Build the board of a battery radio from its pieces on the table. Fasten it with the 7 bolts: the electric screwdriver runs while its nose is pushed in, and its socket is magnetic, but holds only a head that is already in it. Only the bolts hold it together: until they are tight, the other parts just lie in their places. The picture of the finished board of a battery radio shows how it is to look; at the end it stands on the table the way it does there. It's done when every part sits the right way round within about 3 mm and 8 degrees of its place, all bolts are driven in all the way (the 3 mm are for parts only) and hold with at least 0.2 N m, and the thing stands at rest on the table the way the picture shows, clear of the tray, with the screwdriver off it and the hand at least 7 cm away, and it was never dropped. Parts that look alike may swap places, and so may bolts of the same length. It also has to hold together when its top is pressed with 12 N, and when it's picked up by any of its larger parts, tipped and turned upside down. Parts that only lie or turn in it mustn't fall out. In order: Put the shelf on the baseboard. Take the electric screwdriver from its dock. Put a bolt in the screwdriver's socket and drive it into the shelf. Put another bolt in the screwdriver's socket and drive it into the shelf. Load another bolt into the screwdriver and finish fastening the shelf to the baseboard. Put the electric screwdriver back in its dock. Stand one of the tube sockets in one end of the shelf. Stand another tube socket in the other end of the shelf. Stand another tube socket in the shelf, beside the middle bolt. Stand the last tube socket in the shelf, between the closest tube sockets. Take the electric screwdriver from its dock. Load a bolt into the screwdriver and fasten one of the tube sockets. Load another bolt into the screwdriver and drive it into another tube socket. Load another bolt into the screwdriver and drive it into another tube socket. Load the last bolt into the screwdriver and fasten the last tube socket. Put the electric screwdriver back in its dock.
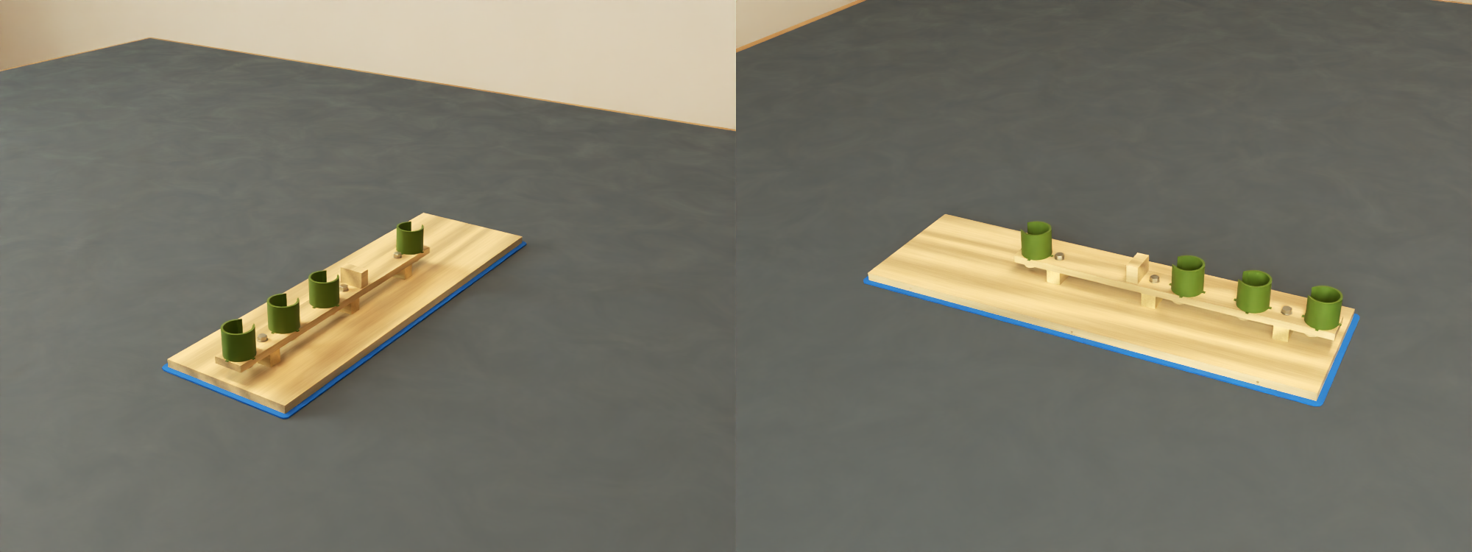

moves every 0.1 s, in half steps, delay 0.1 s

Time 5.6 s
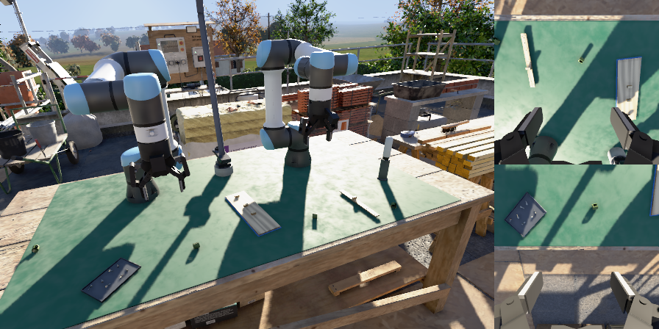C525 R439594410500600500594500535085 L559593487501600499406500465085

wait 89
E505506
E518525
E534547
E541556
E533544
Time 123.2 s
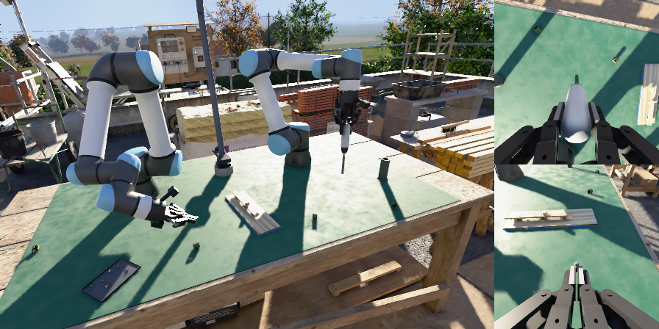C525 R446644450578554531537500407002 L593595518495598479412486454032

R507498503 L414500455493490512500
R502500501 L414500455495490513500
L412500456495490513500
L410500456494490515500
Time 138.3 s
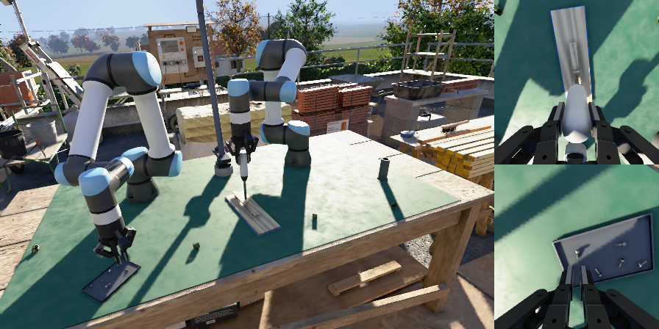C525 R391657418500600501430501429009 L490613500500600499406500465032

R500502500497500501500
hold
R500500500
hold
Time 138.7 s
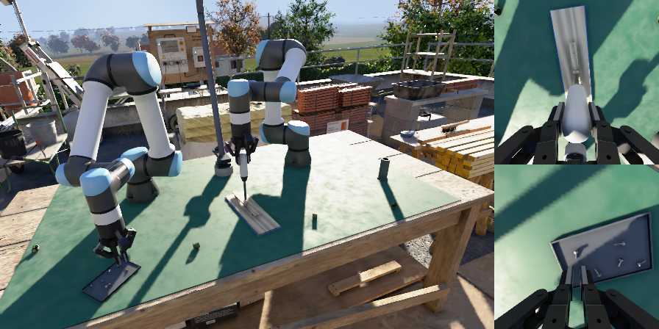C525 R391657418500600500430500429009 L490613500500600499406500465032

hold
hold
hold
hold
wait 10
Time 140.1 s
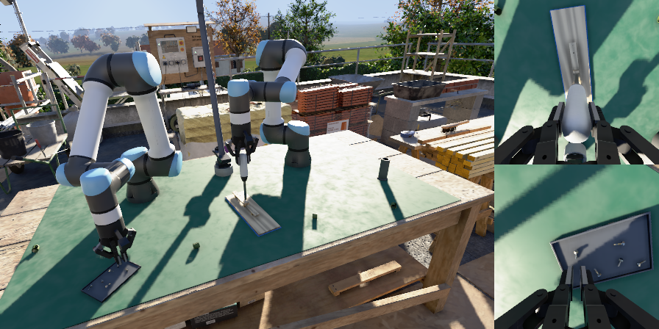C525 R391657418500600500430500429009 L490613500500600499406500465032

hold
hold
hold
hold
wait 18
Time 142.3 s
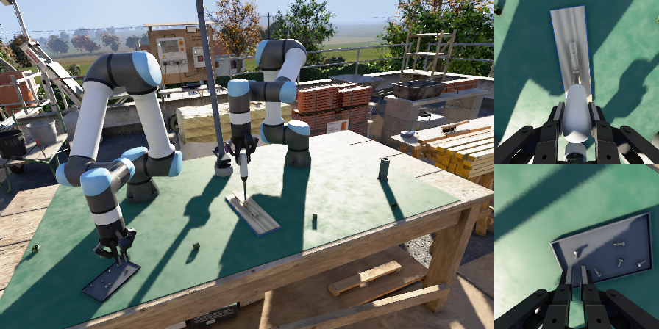C525 R391657418500600500430500429009 L490613500500600499406500465032

hold
hold
hold
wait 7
R503504499 L500502500
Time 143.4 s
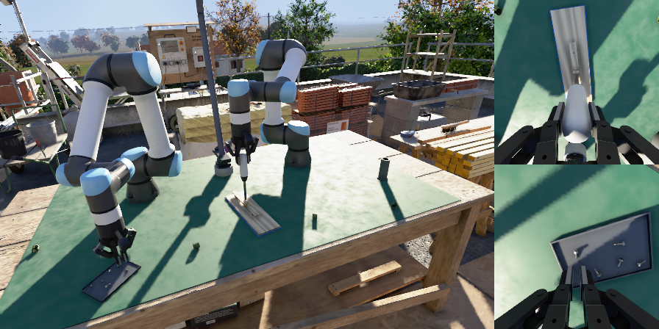C525 R391657418500600500430500429009 L490613500500600499406500465032

R503510499 L501508503
R503518497 L500512504
R504524495 L499514502
R503524497 L500508500
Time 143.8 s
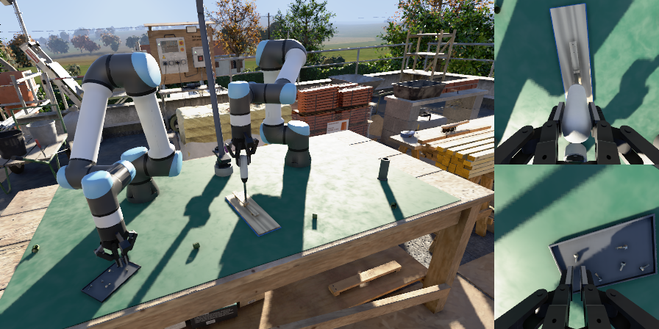C525 R392661418500600500430500429009 L490616501500600499406500465032

R503520499 L500502500
R500512500 L500498500
R500508500
R500504500
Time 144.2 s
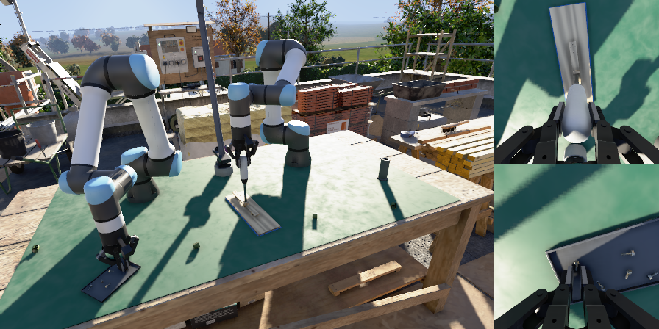C525 R392664418500600500430500429009 L490617501500600499406500465032

hold
hold
R500500500500500500491
hold
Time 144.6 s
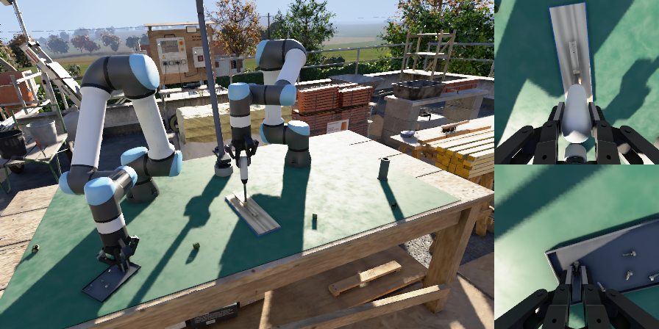C525 R392664418500600500430500429009 L490617501500600499406500465032

hold
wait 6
R500496500
R500488500
R500476500
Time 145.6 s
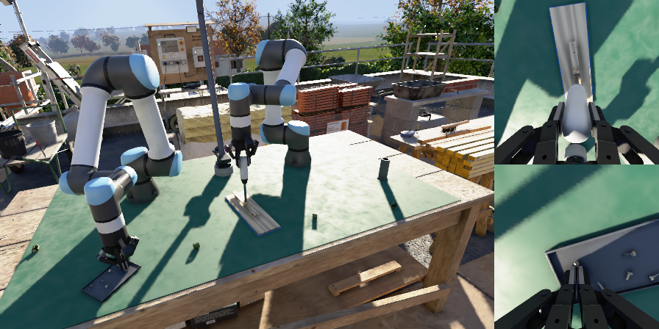C525 R392664418500600500430500429002 L490617501500600499406500465032

R500466500
R500462500
R502464501
R502474501
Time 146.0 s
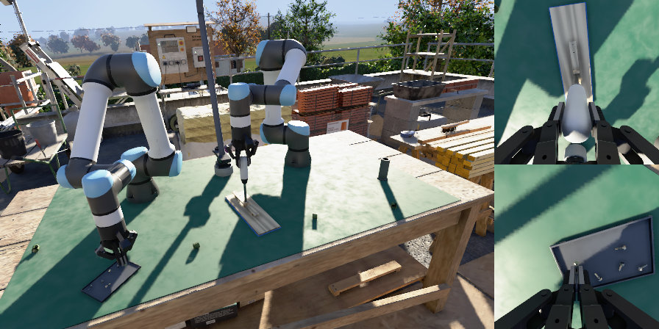C525 R392658418500600500430500429002 L490617501500600499406500465032

R500486500
hold
R500498500
hold
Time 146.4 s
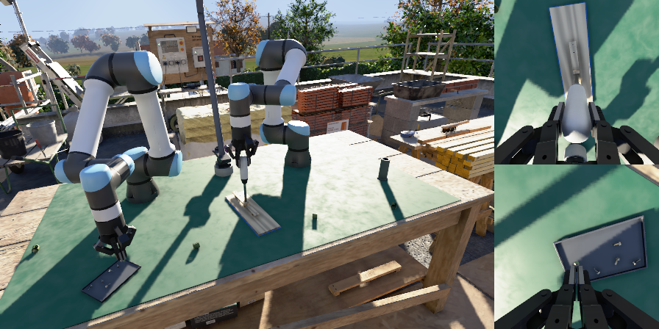C525 R392654418500600500430500429002 L490617501500600499406500465032

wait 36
R502500501
R509500504
R518500509497496497500
R533500519494492493500 L498502499
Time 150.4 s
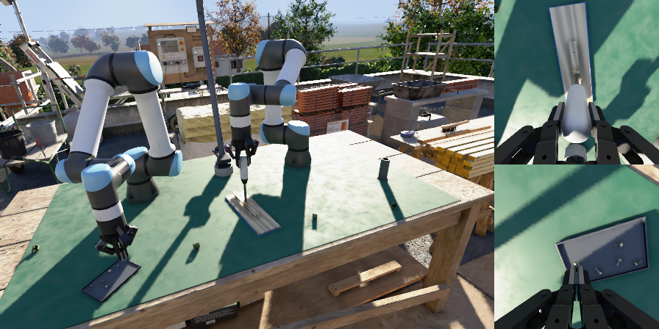C525 R393654418500600500430500429002 L490617501500600499406500465032

R550500527491490490500 L498506499
R568500536489486489500 L500506500
R581498541486482486500 L500506500
R588498546487482484500 L500508500
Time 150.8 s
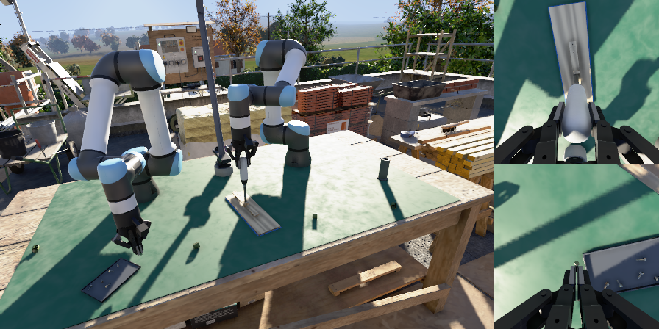C525 R406654425507600493437499422002 L490618501500600499406500465032

R589498548487480482500 L500510500
R591500549488480481500 L500510500
R591498547486480480500
R589498546488478481500
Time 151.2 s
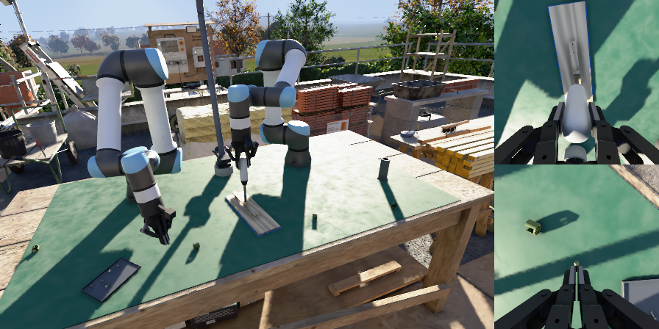C525 R425654435521597486449498414002 L489618500501600499406500465032

R591498549488478481500
R592498550490478481500
R592498550491476479500 L502508501
R590498551491476479500
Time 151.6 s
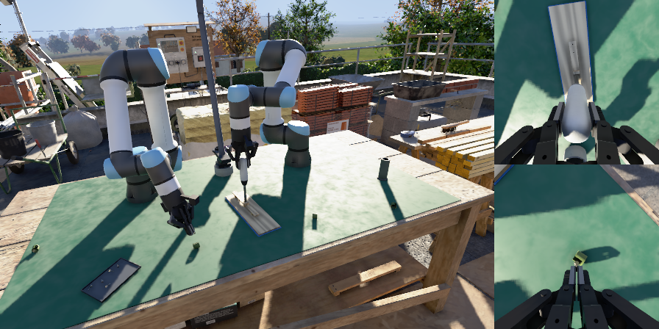C525 R445653445535592482463496407002 L489618500501600499406500465032

R590498551491476479500
R591498549491476479500
R593498548491476478500 L500508500
R591498547493474478500
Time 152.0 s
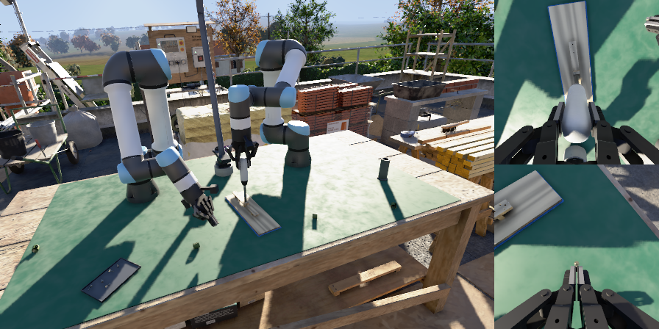C525 R464652456551585483479493402002 L490618500500600499406500465032

R591498549493474478500
R587502548495476479500
R582508544496478482500
R570518535496482483500
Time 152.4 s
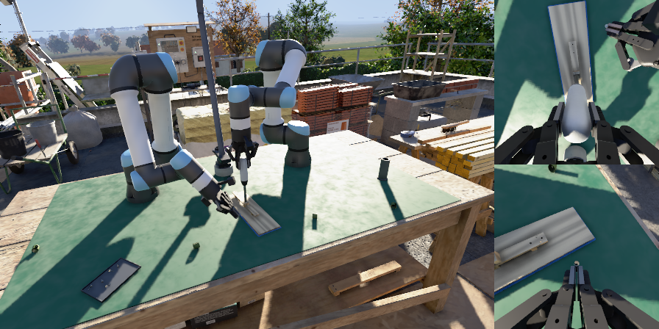C525 R483652467564576490496490401002 L490619500500600499406500465032

R559528526496486488500
R543534516499490491500 L499508502
R528534506
R515528501
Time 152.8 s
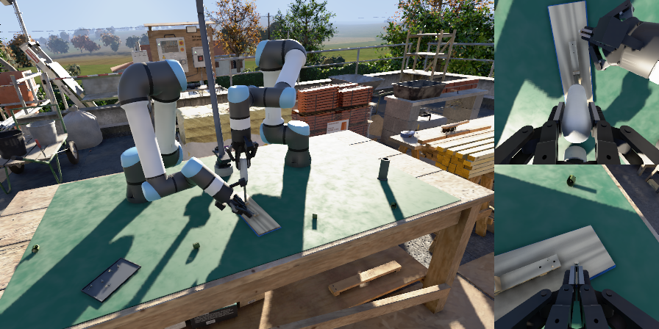C525 R495658472570571495504488401002 L489619501501600499406500465032

R506518500 L502508501
R503512499
R500510500
R500508500
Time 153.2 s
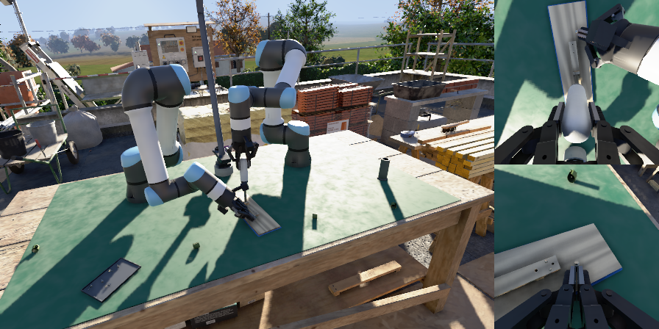C525 R496662472571571495504488401002 L490619501500600499406500465032

R500506500 L500508500
R500508500
R500510500
hold
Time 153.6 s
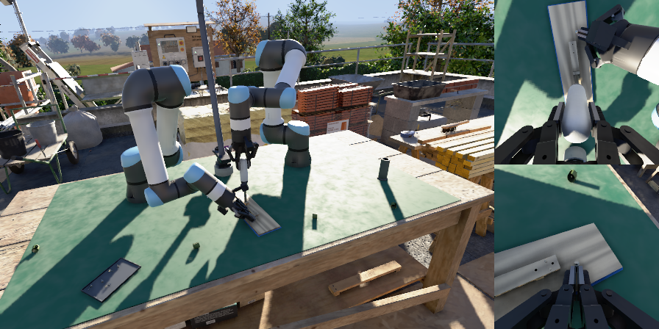C525 R496662472571570495504488401002 L490619500500600499406500465032

L500508500
hold
hold
hold
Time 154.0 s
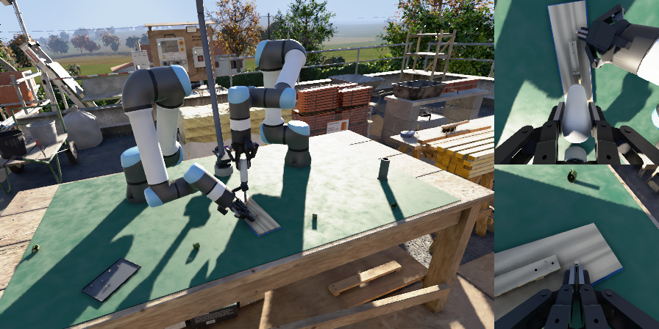C525 R496662472571570495504488401002 L490619500501600499406500465032

hold
hold
hold
hold
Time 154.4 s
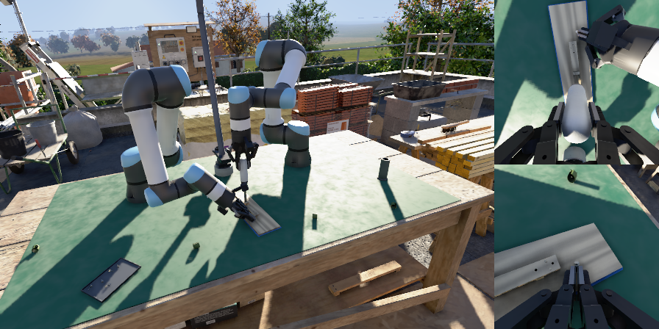C525 R496662472571570495504488401002 L490619500500600499407500464032

hold
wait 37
L499504502
L499498502
L502488501
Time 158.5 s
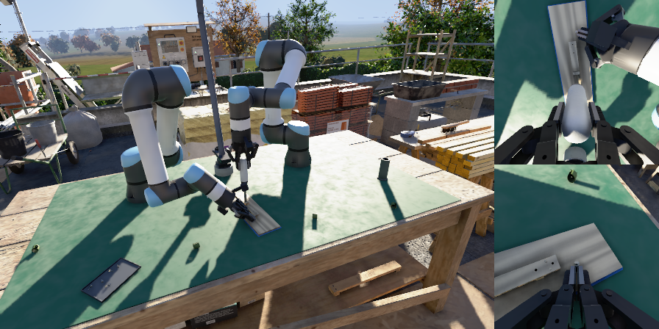C525 R496662472571570495504488401002 L490619500501600499406500465032

L502474501
R500508500 L500458500
R498502499 L500452500
R496490500 L500458500
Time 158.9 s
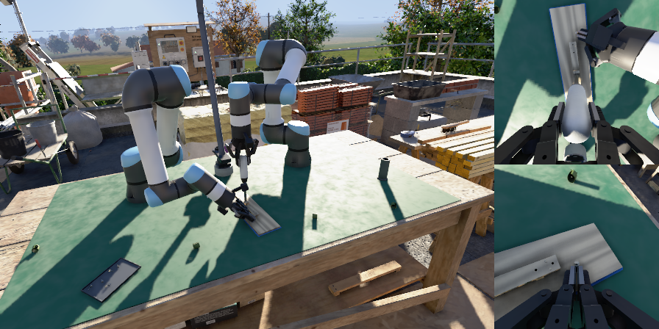C525 R496662472571570495504488401002 L490614501500600499406500465032

R493470502 L500470500
R490454498 L500482500
R481452495500496504500
R469456491502492507500
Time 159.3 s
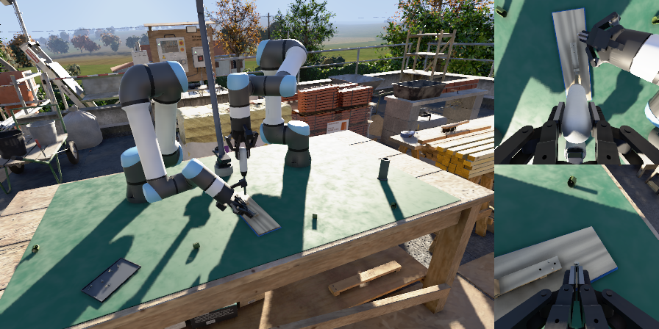C525 R494656472571571495504488401002 L490608501500600499406500465032

R455466483505490510500
R439480475507486511500 L499498497499498502500
R423490467511480511500 L496496488498494506500
R413494463514476507500 L493492474498488512500
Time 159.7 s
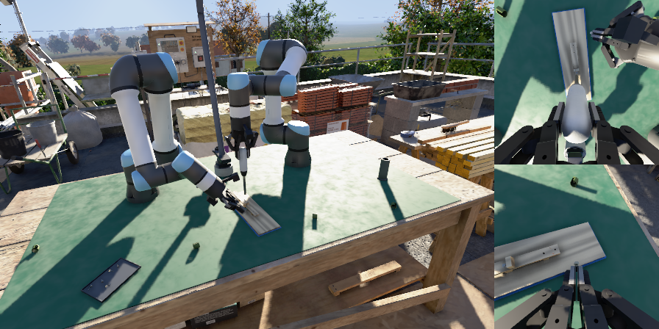C525 R483649467566575503514492401002 L490608500499600498407499464032

R408494461515476501500 L489490455497478520500
R405494458515478493500 L483486438498468529500
R407494457516482487500 L479480419496460539500
R413492459514486480500 L477478408496456545500
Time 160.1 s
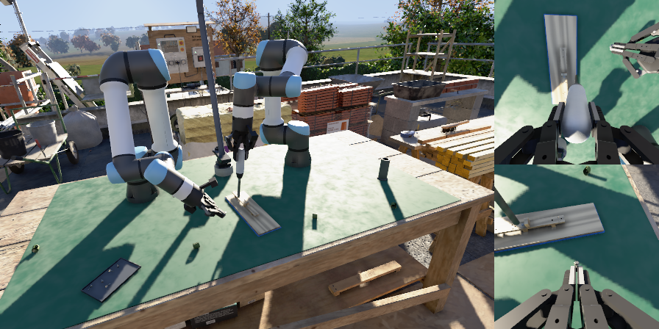C525 R466648460566572520528501404002 L487606491486599496414486450032

R422490462511492476500 L476478405495456547500
R441488469507494477500 L474486409496462544500
R467486479503496480500 L473498424497470537500
R489488489503498486500 L474508443498478527500
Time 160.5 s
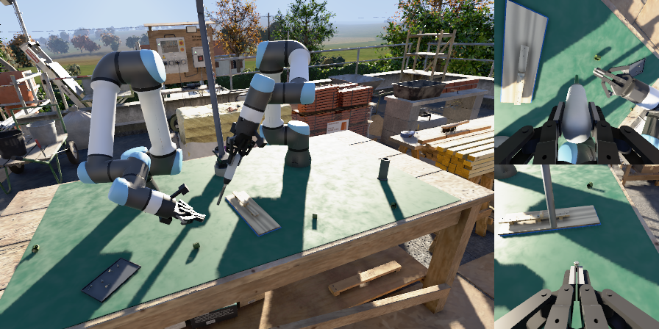C525 R449645452576558529535502406002 L482602472458589485442461428032

R500492496503500493500 L479508464499486519500
R504496500501500496500 L485506482498494510500
hold
L498500499499500502500
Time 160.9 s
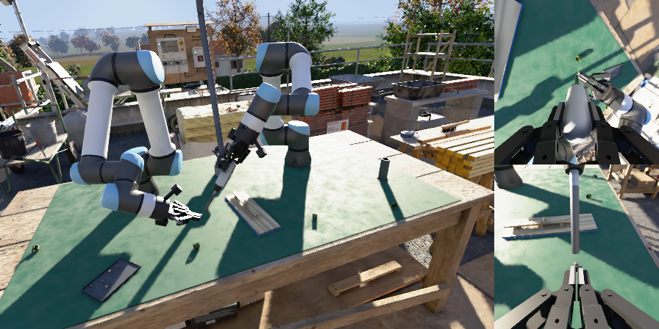C525 R448643451579553531535501406002 L477603463448583479457453423032

R500500500
hold
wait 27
R500498500
R504492501497500501500
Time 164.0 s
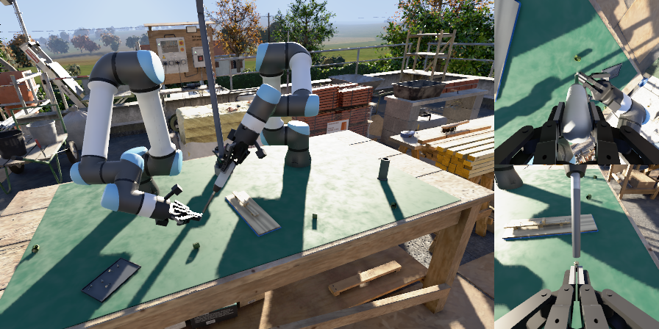C525 R448643451579552531535501406002 L477604463447582479457453423032

R507490503496500505500
R507490503496500505500
R506494502496500509500
R506494502492500521500
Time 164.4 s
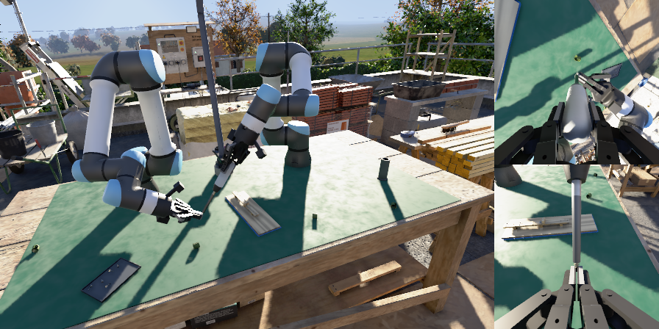C525 R449642452578556529535500407002 L477604463447582479457453423032

R504494501489500530500
R500492500488500527500
R498494499491500518500 L498500499496504500500
R500496500497500507500 L498502499488516498500
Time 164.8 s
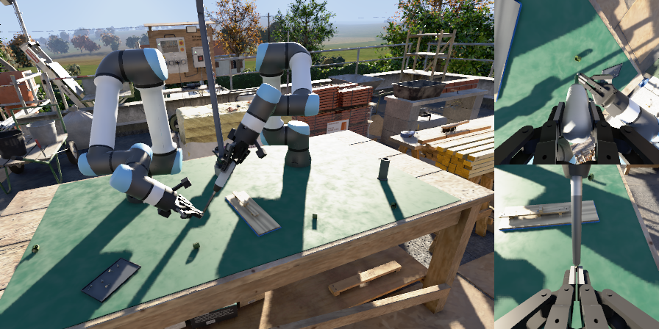C525 R450641452565572525536500407002 L477603463447582479457453423032

L498502499477532493500
L498502499466550489500
L498502499458564486500
R502498501500500500500 L498502499454568485500
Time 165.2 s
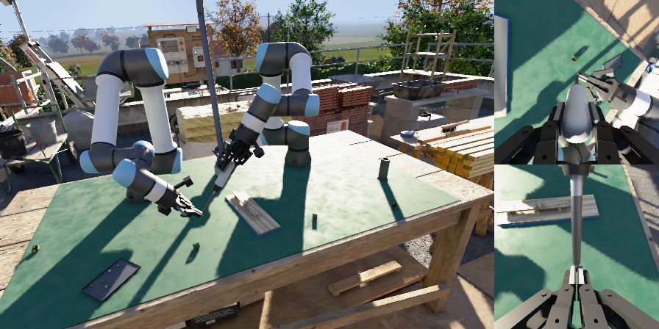C525 R449641452564573524536500407001 L477603463447582479439446443032

L498502499454568485500
L498502499457566484500
L498502499461560485500
L498502499467548490500
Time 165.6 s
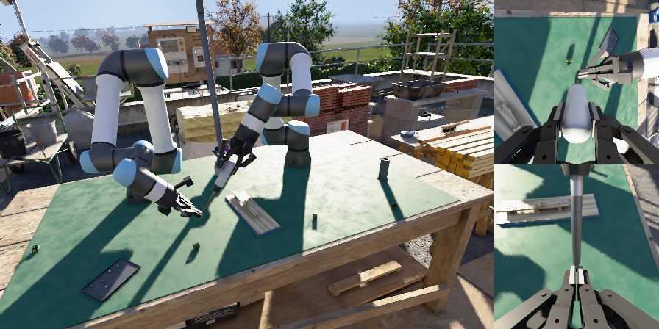C525 R449641452563574524536500407001 L477604463447582479416445499032

L500502500477534493500
L500500500489518496500
L500500500496506499500
hold
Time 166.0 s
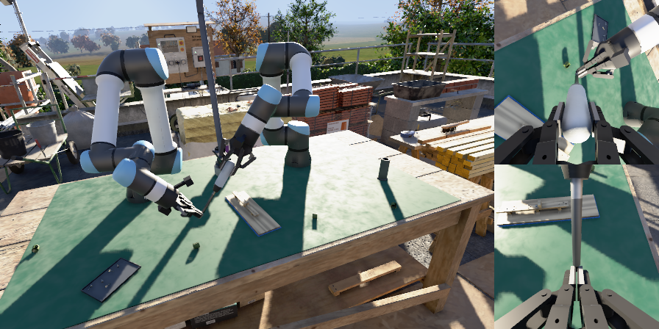C525 R450641452564573524536500407002 L477604463446582479417453530032

hold
hold
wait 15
R502500501500500500514
R502500501500500500504
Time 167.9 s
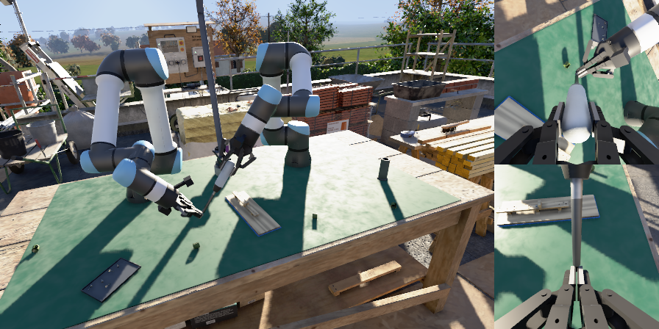C525 R450641452564573524536500407002 L477604463446582479417453530032

hold
hold
hold
R496500499
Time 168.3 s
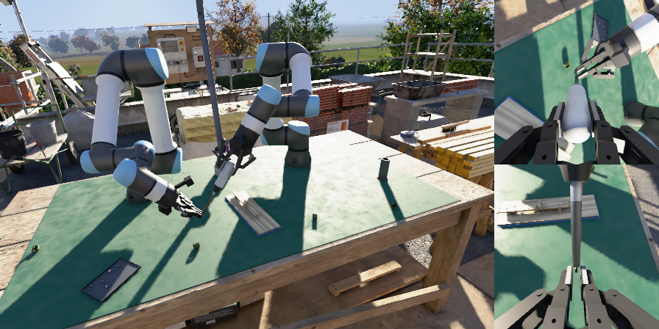C525 R450641452564573524536500407010 L477604463447582479417454530032

R491498496
R481496493 L502494501
R474496490500502500500 L504490501
R467498485502506505500 L509482504
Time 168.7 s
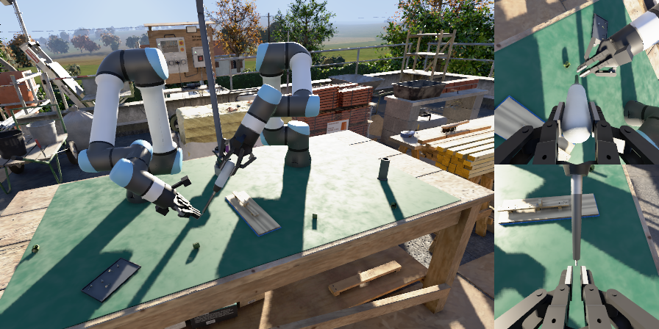C525 R447640451564573524535500406010 L478604463446582479417453530032

R461500479505508510500 L516476508500498500500
R451504471507514515500 L516476521505496498500
R444508466509520521500 L513482535510492495500
R434512458510526525500 L506492551516486491500
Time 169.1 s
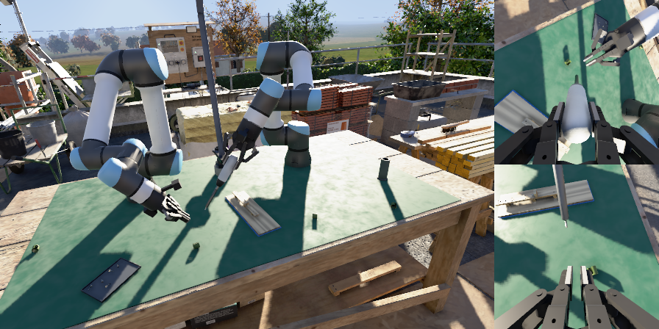C525 R438640446559577522527506404010 L480599466448583480416454527032

R424514452510532529500 L502500569523482485500
R418516450511536534500 L498504585527478480500
R418516450509538533500 L496506595527474478500
R420516451507540533500 L496508601524472475500
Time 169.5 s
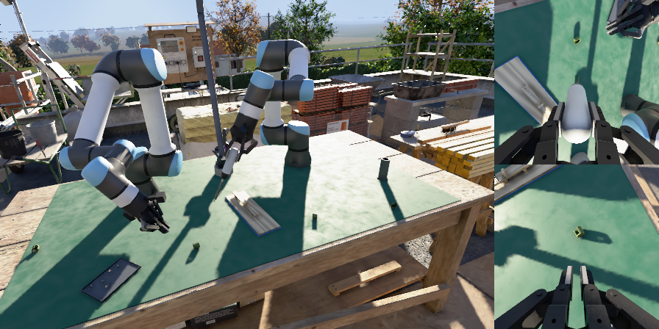C525 R421643436546587516501517402010 L481600482460591487408461507032

R419516448507540533500 L496508603523470472500
R419516448505542532500 L498508602519470471500
R417516448503544531500 L499508600516472470500
R417514448501544530500 L498512591511476472500
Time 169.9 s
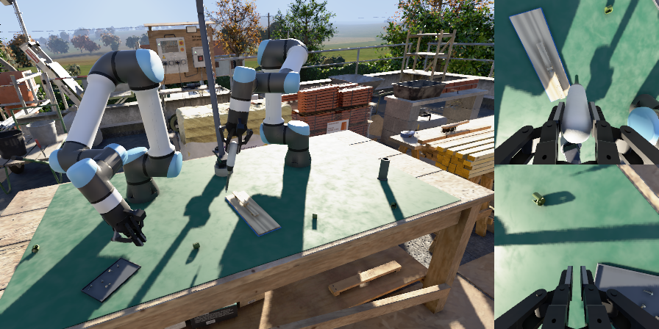C525 R404647425529595509467519408010 L480602503481598495404481481032

R418516450501544530500 L497518576507478475500
R421516453500544528500 L496528556505484481500
R427520456499542525500 L497534537502490488500
R437526462496534522500 L499538521502494494500
